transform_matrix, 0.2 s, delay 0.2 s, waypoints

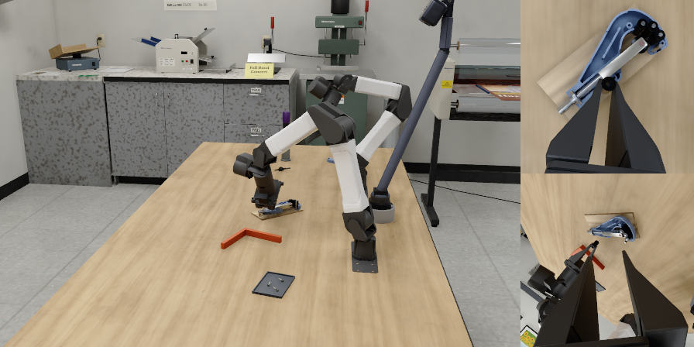R 265 -212 213, 40 47 -79, -71 -38 -59, 30. L 347 29 74, -10 -57 -82, -99 17 -1, 12. Camera 153 1757 693, 13 -95 -30, -99 -14 0
right matrix: 0.577 -0.713 0.399 0.265 -0.796 -0.379 0.473 -0.212 -0.186 -0.590 -0.786 0.213; gripper: 0.030
left matrix: -0.143 -0.985 -0.095 0.347 -0.804 0.172 -0.569 0.029 0.577 -0.005 -0.816 0.074; gripper: 0.012

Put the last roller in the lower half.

right matrix: 0.577 -0.712 0.400 0.265 -0.795 -0.379 0.474 -0.211 -0.186 -0.592 -0.784 0.214
left matrix: -0.190 -0.969 -0.161 0.318 -0.749 0.249 -0.614 0.006 0.635 0.004 -0.773 0.074; gripper: 0.002
